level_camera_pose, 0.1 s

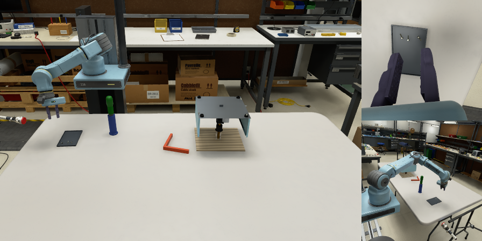R -623 643 1176, 13 93 -34, -93 -1 -37, 25. Base. Camera 811, 0 49 87, 100 -1 0
R344661544513593466407499463025 B500500500

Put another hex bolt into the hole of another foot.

R345673544511597480415499447025
